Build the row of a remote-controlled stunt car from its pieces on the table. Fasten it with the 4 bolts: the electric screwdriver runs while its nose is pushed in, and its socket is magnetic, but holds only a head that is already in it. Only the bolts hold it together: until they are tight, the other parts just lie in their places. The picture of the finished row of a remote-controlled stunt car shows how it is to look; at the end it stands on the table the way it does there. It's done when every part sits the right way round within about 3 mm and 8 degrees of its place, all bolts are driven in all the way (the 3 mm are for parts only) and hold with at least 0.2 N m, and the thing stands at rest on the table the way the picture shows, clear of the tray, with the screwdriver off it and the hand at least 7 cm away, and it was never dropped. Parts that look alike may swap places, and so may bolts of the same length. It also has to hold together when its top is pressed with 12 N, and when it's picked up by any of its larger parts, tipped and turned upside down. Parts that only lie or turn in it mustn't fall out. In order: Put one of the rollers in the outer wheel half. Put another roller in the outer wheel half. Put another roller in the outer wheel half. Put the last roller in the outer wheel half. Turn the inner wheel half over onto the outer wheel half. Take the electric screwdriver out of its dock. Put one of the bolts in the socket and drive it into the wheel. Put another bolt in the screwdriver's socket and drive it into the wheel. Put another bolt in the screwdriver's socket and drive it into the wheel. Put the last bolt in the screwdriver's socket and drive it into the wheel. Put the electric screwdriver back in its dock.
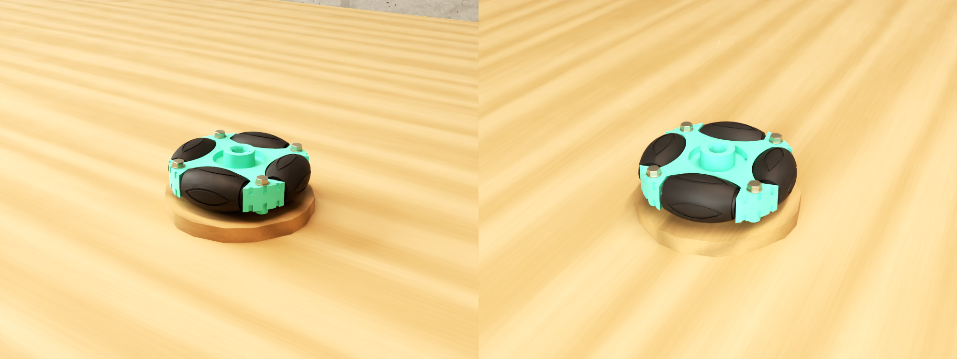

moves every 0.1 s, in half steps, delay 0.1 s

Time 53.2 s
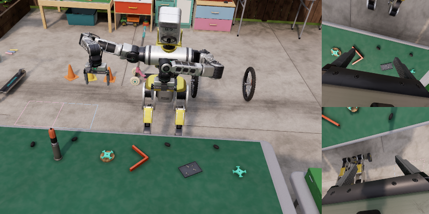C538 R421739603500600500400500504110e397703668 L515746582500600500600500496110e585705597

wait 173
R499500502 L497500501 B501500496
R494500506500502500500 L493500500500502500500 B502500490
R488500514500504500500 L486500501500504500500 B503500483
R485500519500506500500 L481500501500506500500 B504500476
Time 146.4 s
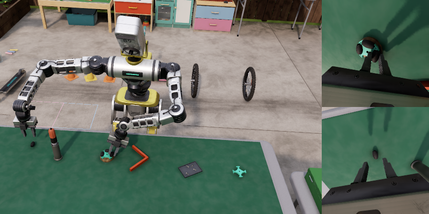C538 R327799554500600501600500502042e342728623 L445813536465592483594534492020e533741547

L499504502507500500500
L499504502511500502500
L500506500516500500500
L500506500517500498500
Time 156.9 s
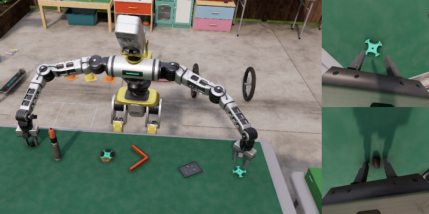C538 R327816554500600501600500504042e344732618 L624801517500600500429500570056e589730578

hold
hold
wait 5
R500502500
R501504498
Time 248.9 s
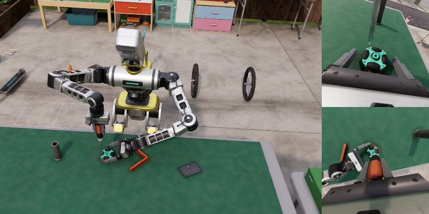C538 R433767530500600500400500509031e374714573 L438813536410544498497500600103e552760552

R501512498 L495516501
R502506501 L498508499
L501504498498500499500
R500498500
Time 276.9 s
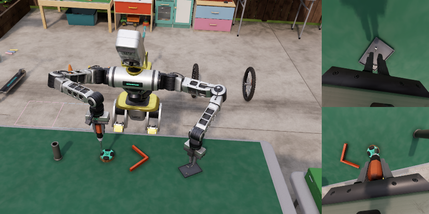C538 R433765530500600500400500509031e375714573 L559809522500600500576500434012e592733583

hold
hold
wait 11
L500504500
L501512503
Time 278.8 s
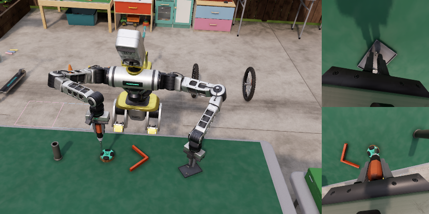C538 R433765530500600500400500509031e375714573 L559815523501600500575500434012e591731581

L502514501500498500500e495496493
L500508500
L500504500
hold
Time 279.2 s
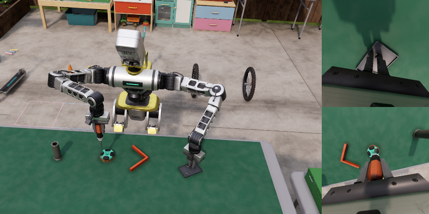C538 R433765530500600500400500509031e375714573 L559818523501600500576500435012e590729579

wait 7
L500502500500500500497
L500502500500500500507
L500502500500500500497
hold
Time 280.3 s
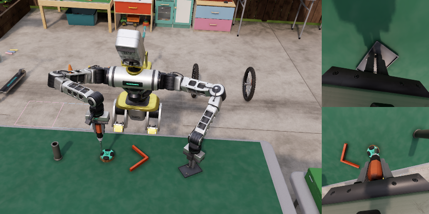C538 R433765530500600500400500509031e375714573 L559818523500600500576500435009e590729579

hold
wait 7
L502500501
L503498502
L506498501e507508508
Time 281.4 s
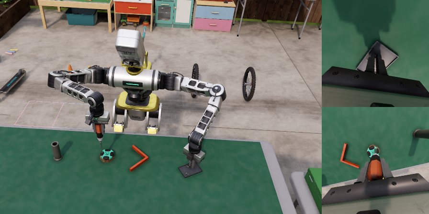C538 R433765530500600500400500509031e375714573 L559818523500600500576500435006e590730579

L506500501
L505502503
hold
L500500500500500500505
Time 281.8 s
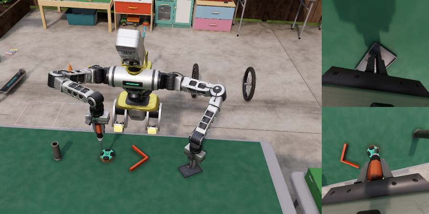C538 R433765530500600500400500509031e375714573 L560818523500600500576500435006e591731581

hold
hold
hold
hold
L499500497e502510501
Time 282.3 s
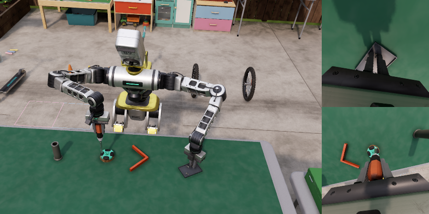C538 R433765530500600500400500509031e375714573 L560818523500600500576500435011e591731581

L498500496
L496502495
Le499506497
hold
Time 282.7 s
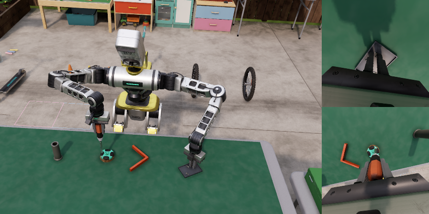C538 R433765530500600500400500509031e375714573 L559818523500600500576500435011e591732580

hold
hold
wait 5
L500502500500500500496
hold
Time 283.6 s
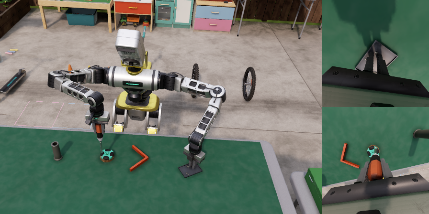C538 R433765530500600500400500509031e375714573 L559818522500600500576500435011e591733580

hold
hold
L501500503
L502500504
L502500504e505510507
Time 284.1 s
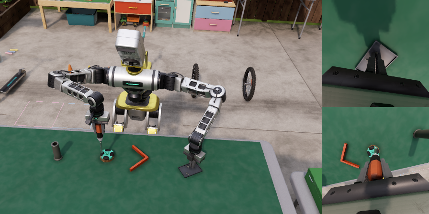C538 R433765530500600500400500509031e375714573 L559818523500600500576500435004e591733580

L501502503
L500504500
hold
L502504501500500500497
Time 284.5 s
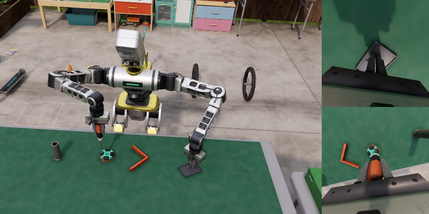C538 R433765530500600500400500509031e375714573 L560818523500600500576500435004e591734581

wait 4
L500504500500500500504
R500498500
hold
hold
hold
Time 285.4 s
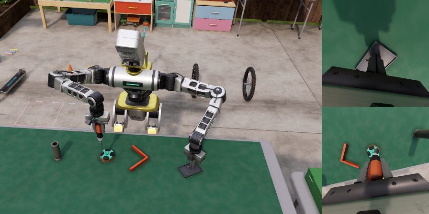C538 R433765530500600500400500509031e375714573 L560818523500600500576499435002e591734581

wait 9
L500500500
L500494500e504506505
L501480498
L501466498499504502500e506502510
L492456498500512504500
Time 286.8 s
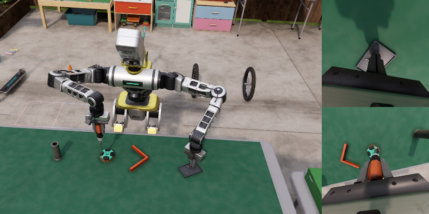C538 R433765530500600500400500509031e375713573 L560815523500600500575500434002e592735582

L479456500499526509500
R500496500 L465462501499542513500
R500494500 L451478497498558520500
R500488500 L440490496495570525500
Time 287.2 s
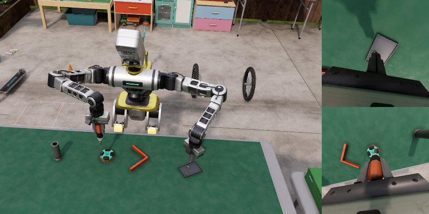C538 R433765530500600500400500509031e375714573 L554806523492600500557505418002e593734584

R500478500 L436496498490576529500
R501468498 L436494500485578530500
R506462497 L436496500480576530500
R514464496 L434496499476576530500
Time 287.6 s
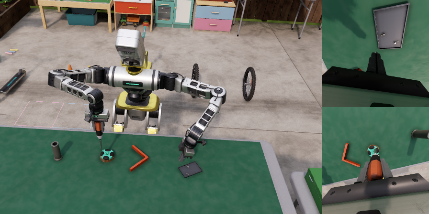C538 R433760530500600500400500509031e375712573 L540805523471596503501503400002e592736582

R521472491 L433496496473574531500
R529478486 L434494494470572531500e489508482
R536484481 L435492493466570531500
R542488478 L435492493461568531500
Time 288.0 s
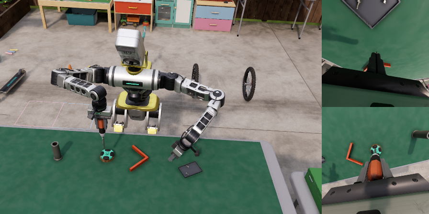C538 R438754527500600500400500509031e380709571 L525803522452587506449477417002e590738578

R545490478 L436494495456566532500
R544490479 L436494495453564533500
R536492481 L435494497452562532500
R527494485 L435494497449558533500
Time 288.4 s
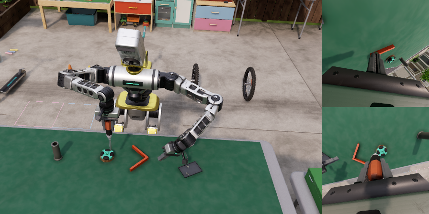C538 R448752522500600500400500509031e390708566 L511802521435575508428441463002e587743575

R519494490 L436494495443556534500
R515496495 L436492495441552535500
L436492495439548534500
L437490496437546533500
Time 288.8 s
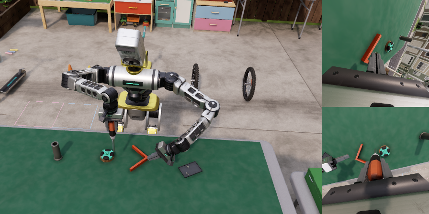C538 R452752520500600500400500509031e396708564 L496801520420559510443420521002e583751571

L437488496434542534500e478540485
Re502500504 L440490496432538535500
L442490497431534536500
L442490497428530537500
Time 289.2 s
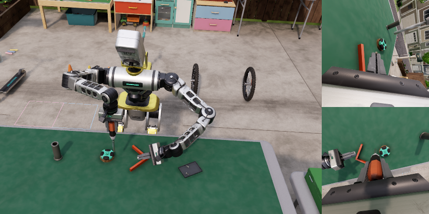C538 R452752520500600500400500509031e396708565 L483799520410541511479434572002e578760568

L441494498427524534500
L438494499430520534500
L437496501439516530500
L439496502452510523500
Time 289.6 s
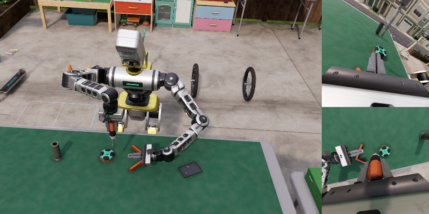C538 R452752520500600500400500509031e396708565 L469797519403522512507478597002e570773567

L442496501469506514500
L443498502482504508500
L451502502
L461502503
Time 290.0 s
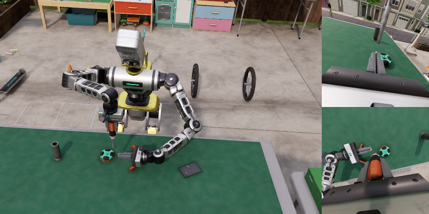C538 R452752520500600500400500509031e396708565 L456797520402514513513500599002e560780565

L475500504
L485500503
L492500502
hold
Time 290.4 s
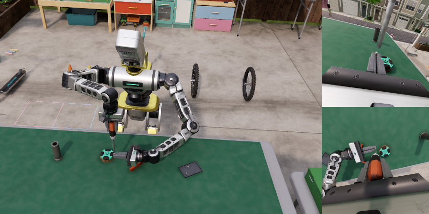C538 R452752520500600500400500509031e396708565 L451797521402514513513500599002e556781564

hold
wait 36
L500496500
L500492500
L500488500
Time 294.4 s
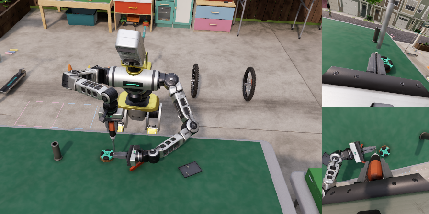C538 R452752520500600500400500509031e396708565 L451796521402514513513500599002e556781564

L500486500
L499484502
L499484502
L500488500
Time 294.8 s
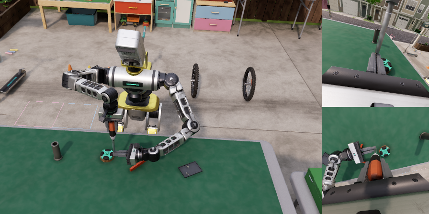C538 R452752520500600500400500509031e396708565 L451793521402514513513500599002e557780563

L500486500499500502500
L500484500
L500484500e506490497
L500488500
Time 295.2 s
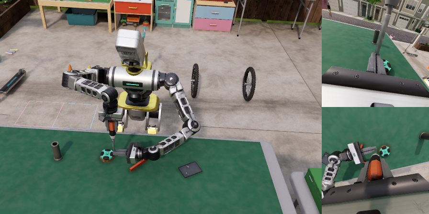C538 R452751520501600500400501509031e396708565 L451792521402515512513500599002e557779563

L501490498
L501496498
L502500501
L501504503
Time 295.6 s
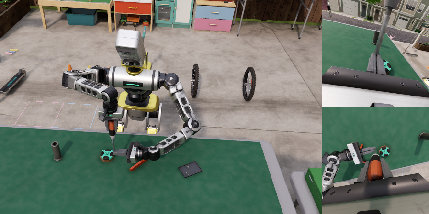C538 R452751520500600500400500509031e396708565 L451791520402515512513500599001e558778562

L500506500
hold
L500502500
hold
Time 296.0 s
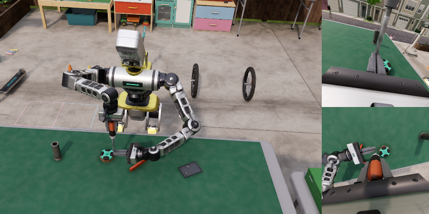C538 R452751520500600500400500509031e396708565 L451792520402514513513501599002e558779563

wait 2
L499502502500500500540
L499500502500500500540
R500498500 L500502500500500500534
hold
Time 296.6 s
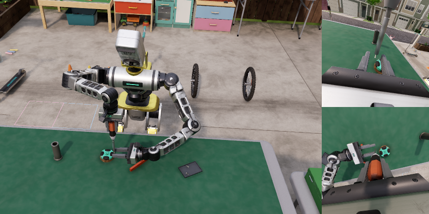C538 R452752520500600500400500509031e396708565 L451792521402514513513501599042e558779563

hold
hold
hold
hold
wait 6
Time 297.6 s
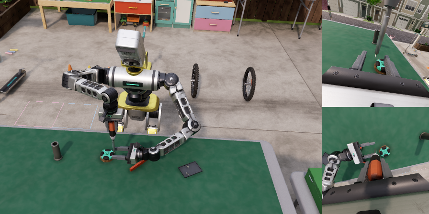C538 R452752520500600500400500509031e396708565 L451792520402514513513501599050e558779563

L500498500500500500509
L504500500
L513504501500500500528
R499500502 L520510502501498498500
R498502508 L519514504500498496537
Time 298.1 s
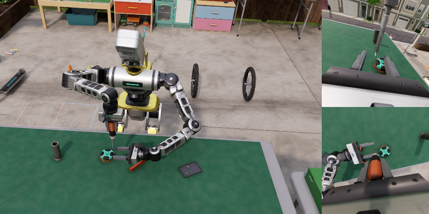C538 R452752520500600500400500509031e396708565 L453793521402514512513500599050e558779563

R494506519 L505520515499496490500
R487510531 L487526527500494484523
R483514541 L473528535500492479500
R483516546 L466528536500490477510
